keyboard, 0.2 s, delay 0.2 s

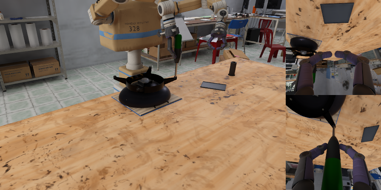R 174 295 1091, 25 95 -20, 62 0 79, 26, tips 0 -22 146, 0 21 146. L 437 320 1289, -25 76 -59, 92 0 -39, 5, tips 0 11 130, 0 -11 130. Base. Camera 542, 0 43 90, 100 0 0

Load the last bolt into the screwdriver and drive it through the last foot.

R> f1 x15
